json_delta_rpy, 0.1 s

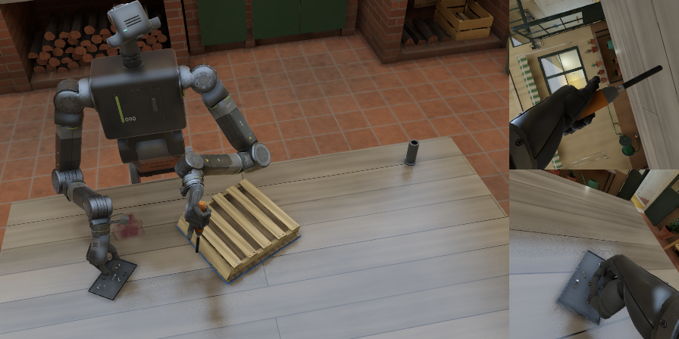R 430 -166 24, 1 24 -97, 85 -51 -11, 0, tips 18 40 106, 20 52 108, 7 45 64, -10 43 57, -22 42 52. L 519 178 246, 66 63 -40, -72 69 -8, 0, tips 65 -96 78, 21 -31 77, 6 -28 64, -11 -28 60, -28 -41 71. Base. Camera 1534 164 1415, -72 10 -68, 18 98 -4

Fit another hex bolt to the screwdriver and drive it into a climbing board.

{"right": {"position": {"x": 2.0, "y": -0.4, "z": 0.0}, "rotation": {"roll": 5.6, "pitch": -1.9, "yaw": 4.1}}, "left": {"position": {"x": -3.1, "y": -24.5, "z": -5.5}, "rotation": {"roll": -3.7, "pitch": -1.1, "yaw": -1.7}}}
